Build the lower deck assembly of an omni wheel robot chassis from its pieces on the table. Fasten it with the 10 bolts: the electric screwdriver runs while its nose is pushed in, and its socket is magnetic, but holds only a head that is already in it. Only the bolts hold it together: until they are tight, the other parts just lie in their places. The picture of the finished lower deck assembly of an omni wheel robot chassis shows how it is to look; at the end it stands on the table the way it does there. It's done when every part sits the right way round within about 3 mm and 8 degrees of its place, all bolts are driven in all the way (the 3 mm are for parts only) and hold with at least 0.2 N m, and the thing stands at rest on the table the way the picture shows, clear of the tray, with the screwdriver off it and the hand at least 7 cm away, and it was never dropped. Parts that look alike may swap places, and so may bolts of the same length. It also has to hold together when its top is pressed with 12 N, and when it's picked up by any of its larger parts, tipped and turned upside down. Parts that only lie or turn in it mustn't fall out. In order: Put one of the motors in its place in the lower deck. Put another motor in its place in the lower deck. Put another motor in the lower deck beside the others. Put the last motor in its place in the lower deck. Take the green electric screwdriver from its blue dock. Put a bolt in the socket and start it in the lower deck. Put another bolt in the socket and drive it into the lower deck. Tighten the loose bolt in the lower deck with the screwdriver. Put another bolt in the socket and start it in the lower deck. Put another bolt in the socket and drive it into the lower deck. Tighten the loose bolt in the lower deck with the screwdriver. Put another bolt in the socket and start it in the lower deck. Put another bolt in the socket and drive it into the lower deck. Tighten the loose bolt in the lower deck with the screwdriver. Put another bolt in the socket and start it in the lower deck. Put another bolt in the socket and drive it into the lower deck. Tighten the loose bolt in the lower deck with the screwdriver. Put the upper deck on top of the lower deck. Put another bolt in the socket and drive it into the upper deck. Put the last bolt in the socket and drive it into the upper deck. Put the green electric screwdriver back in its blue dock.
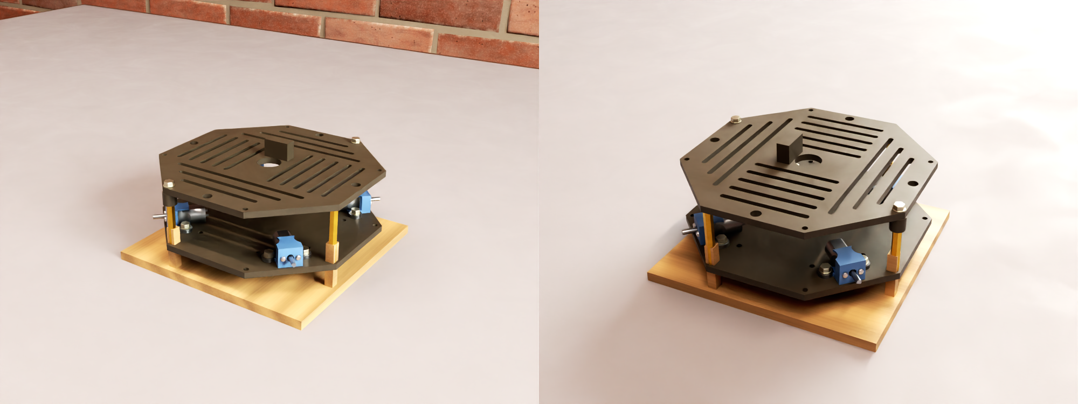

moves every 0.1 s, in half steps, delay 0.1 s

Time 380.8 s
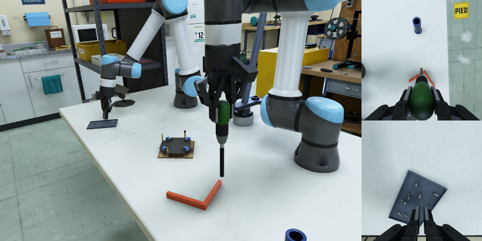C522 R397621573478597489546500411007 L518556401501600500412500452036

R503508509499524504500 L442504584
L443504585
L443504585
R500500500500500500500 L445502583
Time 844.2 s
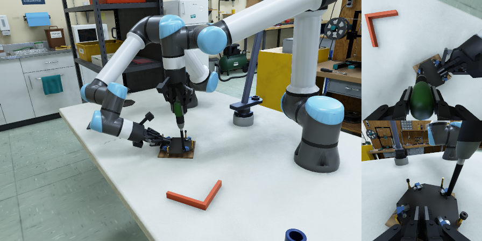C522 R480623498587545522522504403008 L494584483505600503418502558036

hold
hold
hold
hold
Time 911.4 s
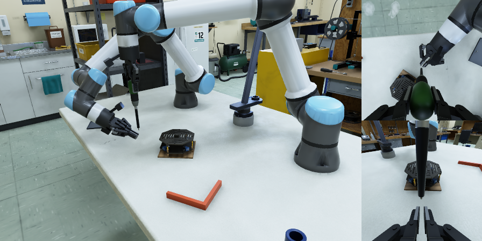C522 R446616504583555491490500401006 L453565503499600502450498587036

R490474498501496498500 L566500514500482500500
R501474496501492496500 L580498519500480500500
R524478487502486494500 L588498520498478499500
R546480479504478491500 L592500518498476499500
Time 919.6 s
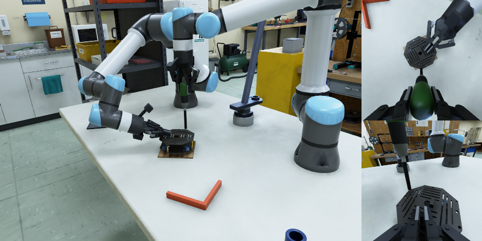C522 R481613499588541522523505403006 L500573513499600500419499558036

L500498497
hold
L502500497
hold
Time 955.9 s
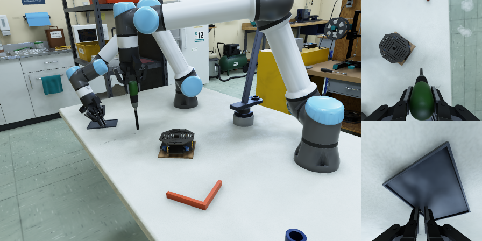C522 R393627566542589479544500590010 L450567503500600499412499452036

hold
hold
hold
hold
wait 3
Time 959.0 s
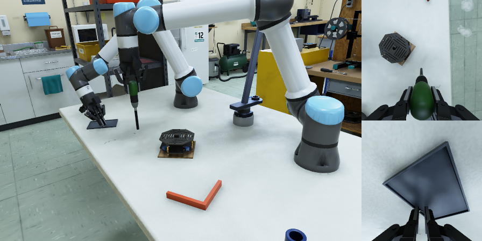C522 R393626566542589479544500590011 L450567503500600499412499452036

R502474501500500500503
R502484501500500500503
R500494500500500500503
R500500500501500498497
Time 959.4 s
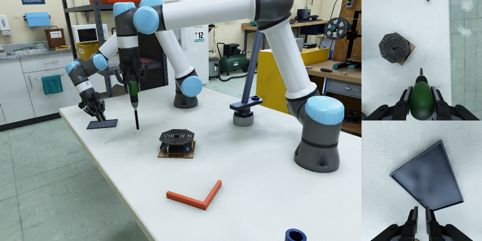C522 R394621566541589479544500590014 L450567503500600499412499452036

hold
hold
hold
hold
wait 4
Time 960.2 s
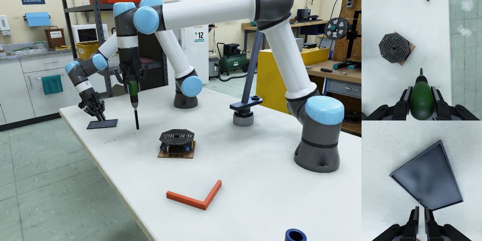C522 R394621566542589480544500590011 L450567503500600499412499452036

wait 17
R500502500
R500510500
R500518500
R500520500
R500518500
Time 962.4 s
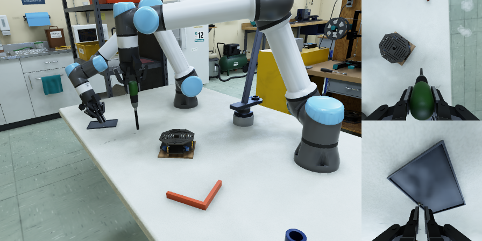C522 R394624566542588480544499590011 L450567503500600499412499452036

R500516500
R500514500
hold
hold
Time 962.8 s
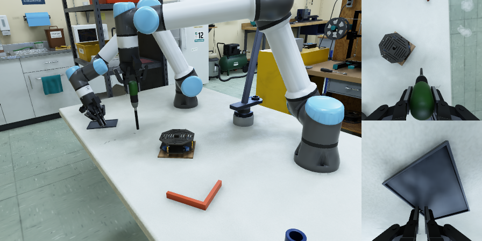C522 R393627566542588480544499590011 L450567503500600499412499452036

R500500500499500502489
hold
hold
hold
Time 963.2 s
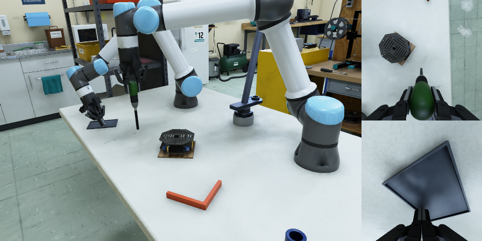C522 R393627566541589479544500590000 L450567503500600499412499452036

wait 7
R500500500500500500514
R500500500500500500511
hold
hold
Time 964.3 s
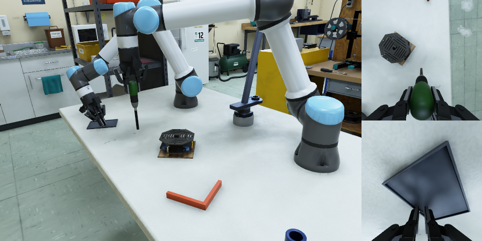C522 R393627566541589479544500590011 L450567503500600499412499452036

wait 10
R500492500
R500480500500500500503
R497472500500500500503
R498474499500500500503
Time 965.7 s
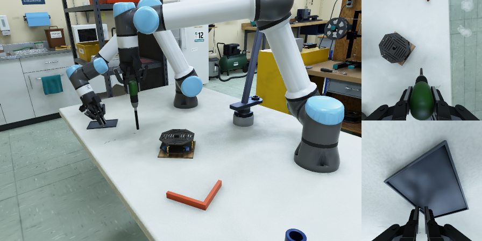C522 R393624566541589479544500590015 L450567503500600499412499452036

R500482500500500500497
hold
hold
hold
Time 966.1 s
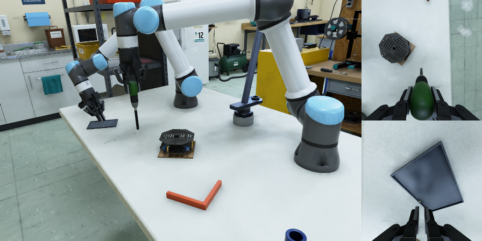C522 R393621566541589479544500590011 L450567503500600499412499452036

hold
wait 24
R497506500
R493516500
R493520500
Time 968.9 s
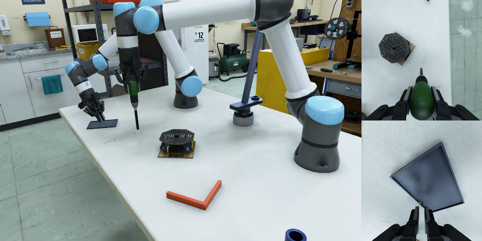C522 R393623566541589479544500590011 L450567503500600499412499452036

R494518501
R496516499500500500500
R498514499
R500510500
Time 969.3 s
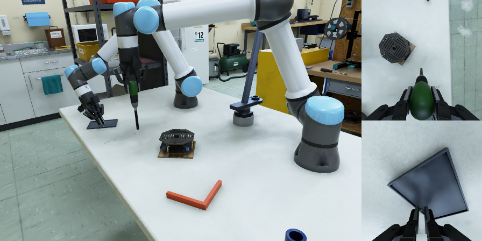C522 R392627566542588479544500590011 L450567503500600499412499452036

hold
hold
R500498500500500500489
hold
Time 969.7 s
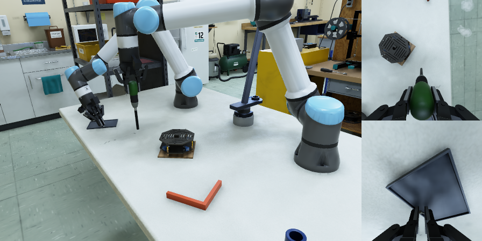C522 R392627566542589479544500590002 L450567503500600499412499452036

hold
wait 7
R500500500500500500514
R500500500500500500511
hold
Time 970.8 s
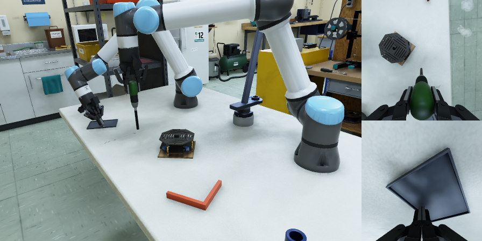C522 R392627566542589479544500590013 L450567503500600499412499452036

hold
hold
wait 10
R500496500
R500486500
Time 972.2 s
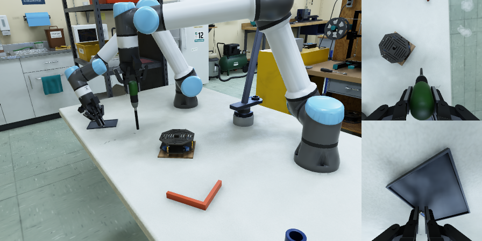C522 R392627566542589479544500590011 L450567503500600499412499452036

R500476500500500500503
R500472500
R500476500500500500496
R500488500
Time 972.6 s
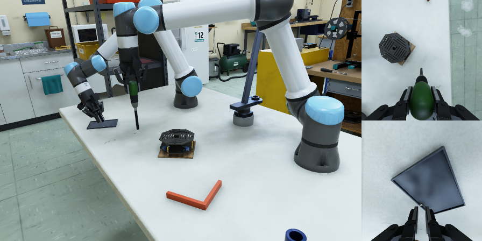C522 R392621566541589479544500590009 L450567503500600499412499452036

R500496500
hold
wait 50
R500504500500494500500
R500508500500486500500
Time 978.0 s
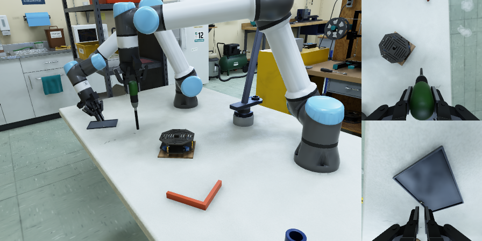C522 R392621566542589480544500590010 L450567503500600499412499452036

R500514500500478500500
R500516500500472500500
R502518501500478500500
R500514500500488500500
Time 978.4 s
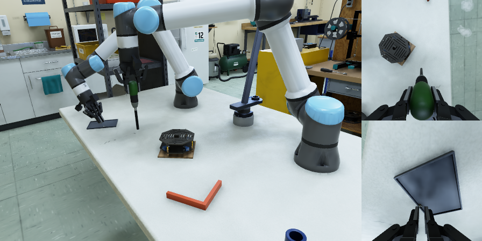C522 R392624566545588487528500596010 L450567503500600499412499453036

R500512500
R500512500
R500508500
R500504500
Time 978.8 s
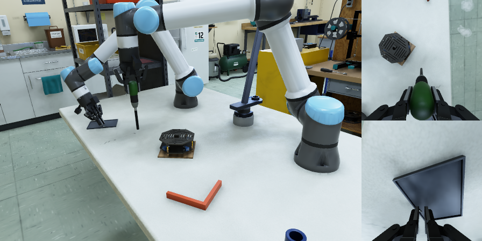C522 R392627566545588489525500597010 L450567503500600499412499452036

R500500500500500500490
hold
hold
hold
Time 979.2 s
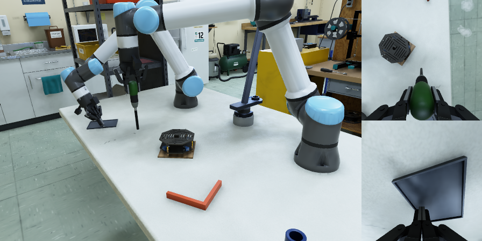C522 R392627566545588489525500597000 L450567503500600499412499452036

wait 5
R500500500500500500514
R500500500500500500511
hold
hold
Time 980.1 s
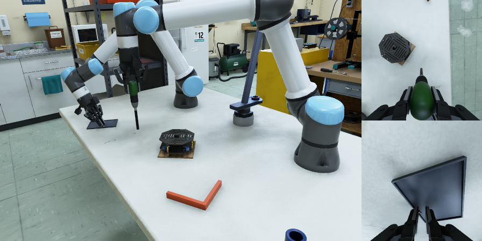C522 R392627566545588489525500597011 L450567503500600499412499452036

hold
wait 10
R500490500
R500478500500500500503
R500472500500500500503
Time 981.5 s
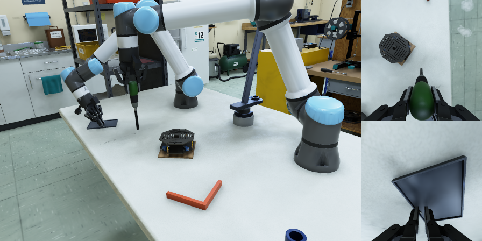C522 R392625566545588489525500597014 L450567503500600499412499452036

R500476500500500500497
R500484500
hold
hold
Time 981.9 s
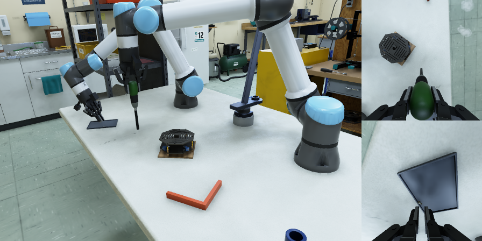C522 R392621566545589489525500597010 L450567503500600499412499452036

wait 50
R500502500
R500512500
R500522500
R500522500
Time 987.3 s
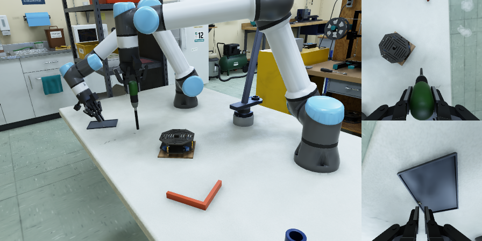C522 R392623566545588489525500597010 L450567503500600499412499452036

R500516500
R500514500
R500512500
hold
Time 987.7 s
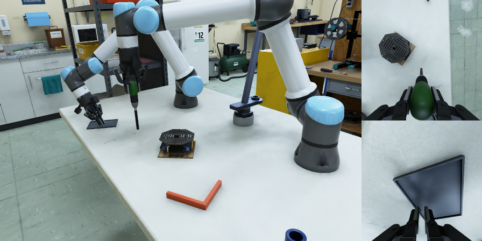C522 R392627566545588489525500597010 L450567503500600499412499452036

hold
R500500500500500500490
hold
hold
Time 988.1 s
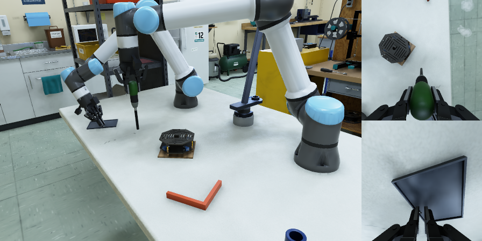C522 R392627566545588489525500597000 L450567503500600499412499452036

hold
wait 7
R500500500500500500514
R500500500500500500511
hold
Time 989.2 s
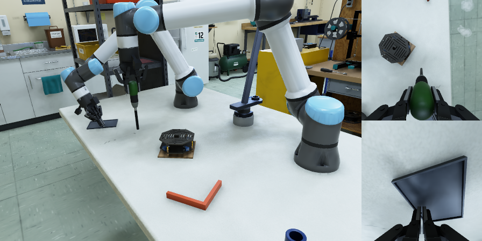C522 R392627566545588489525500597010 L450567503500600499412499452036

hold
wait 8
R500498500
R500488500
R500478500502500501497
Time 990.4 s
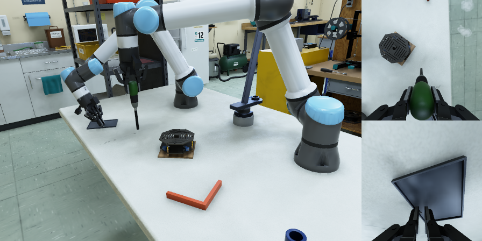C522 R392626566545588489525500597011 L450567503500600499412499452036

R503472500502500504500
R507476497501500508500
R508488496502500514500
R511500495504500515500
